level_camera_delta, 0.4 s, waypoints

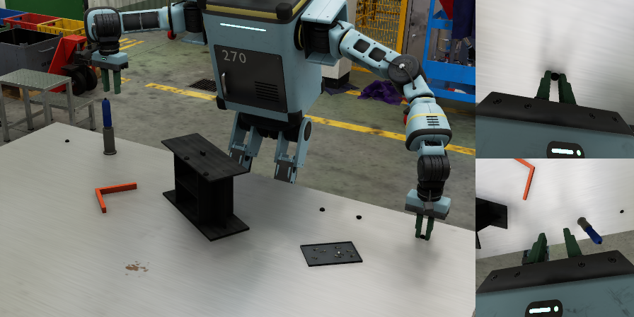R -401 670 1950, 0 100 0, -87 0 50, 34. L 532 954 1538, 0 100 0, -86 0 50, 16. Base. Camera 966, 0 42 91, 100 -1 0

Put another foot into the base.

R500500500 L500489500500500500497 B500500500
